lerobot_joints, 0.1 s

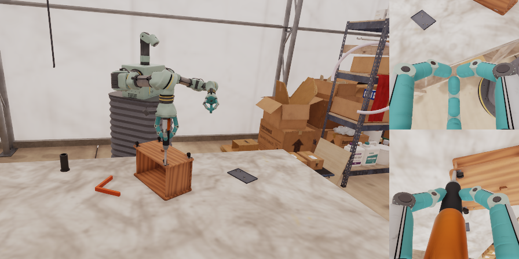R joints 108 63 -103 56 -124 116 22, 509 -600 313, 3 -2 -100, -37 93 -3, 21, tips 0 -21 144, 15 8 144, -14 10 144. L joints 54 62 -55 121 -99 57 -103, 465 149 263, 27 -76 -59, -77 -54 34, 9, tips 0 13 133, 11 -6 133, -11 -6 132. Torso joints 400. Base. Camera 1003 -1557 705, -34 89 -31, 93 37 6
{"right_j1.pos": 107.8, "right_j2.pos": 62.8, "right_j3.pos": -103.0, "right_j4.pos": 55.8, "right_j5.pos": -124.4, "right_j6.pos": 115.8, "right_j7.pos": 22.2, "right_grip.pos": 15, "right_thumb_x.pos": 0.0, "right_thumb_y.pos": -21.0, "right_thumb_z.pos": 144.0, "right_index_x.pos": 15.4, "right_index_y.pos": 7.6, "right_index_z.pos": 143.6, "right_middle_x.pos": -14.3, "right_middle_y.pos": 10.0, "right_middle_z.pos": 144.0, "left_j1.pos": 54.0, "left_j2.pos": 62.3, "left_j3.pos": -55.4, "left_j4.pos": 120.8, "left_j5.pos": -99.3, "left_j6.pos": 56.9, "left_j7.pos": -103.4, "left_grip.pos": 7, "left_thumb_x.pos": 0.0, "left_thumb_y.pos": 12.8, "left_thumb_z.pos": 132.6, "left_index_x.pos": 11.1, "left_index_y.pos": -6.4, "left_index_z.pos": 132.7, "left_middle_x.pos": -10.8, "left_middle_y.pos": -6.5, "left_middle_z.pos": 132.2, "t1.pos": 399.7, "forward.pos": 0.0, "left.pos": 0.0, "turn_left.pos": 0.0}

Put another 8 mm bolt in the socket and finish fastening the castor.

{"right_j1.pos": 106.7, "right_j2.pos": 62.8, "right_j3.pos": -102.8, "right_j4.pos": 55.6, "right_j5.pos": -124.0, "right_j6.pos": 115.0, "right_j7.pos": 22.4, "right_grip.pos": 5, "right_thumb_x.pos": 0.0, "right_thumb_y.pos": 3.5, "right_thumb_z.pos": 130.0, "right_index_x.pos": -14.1, "right_index_y.pos": -8.2, "right_index_z.pos": 120.6, "right_middle_x.pos": 15.0, "right_middle_y.pos": -8.2, "right_middle_z.pos": 120.0, "left_j1.pos": 54.0, "left_j2.pos": 62.3, "left_j3.pos": -55.4, "left_j4.pos": 120.7, "left_j5.pos": -99.3, "left_j6.pos": 57.0, "left_j7.pos": -103.4, "left_grip.pos": 7, "left_thumb_x.pos": 0.0, "left_thumb_y.pos": 12.7, "left_thumb_z.pos": 132.7, "left_index_x.pos": 10.7, "left_index_y.pos": -6.3, "left_index_z.pos": 132.7, "left_middle_x.pos": -10.9, "left_middle_y.pos": -6.6, "left_middle_z.pos": 132.2, "t1.pos": 399.7, "forward.pos": 0.0, "left.pos": 0.0, "turn_left.pos": 0.0}
